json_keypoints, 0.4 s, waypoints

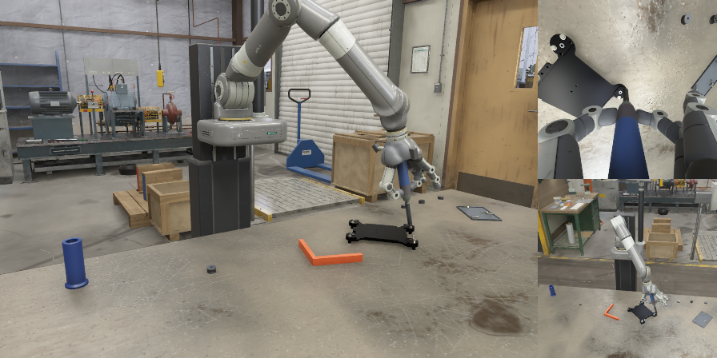R 574 325 126, 3 29 -96, 6 95 29, 23, tips 0 -25 157, 30 103 174, 0 21 159, -30 95 176. Base. Camera 1360 -599 426, -85 48 -22, 49 87 0
{"arm": {"points": [570.0, 289.7, 240.4, 572.5, 304.6, 119.5, 575.0, 345.2, 132.0], "thumb": [0.0, -25.3, 156.9], "index": [30.3, 102.6, 173.6], "middle": [0.0, 20.6, 159.1], "ring": [-30.3, 94.5, 176.3]}, "base": [0.0, 0.0, 0.000]}

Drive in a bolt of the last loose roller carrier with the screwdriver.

{"arm": {"points": [566.4, 246.9, 225.0, 570.6, 291.0, 112.6, 572.3, 315.6, 125.7], "thumb": [0.0, -10.7, 150.2], "index": [30.3, 108.0, 170.0], "middle": [0.0, -3.9, 145.3]}, "base": [0.2, 0.0, 0.000]}
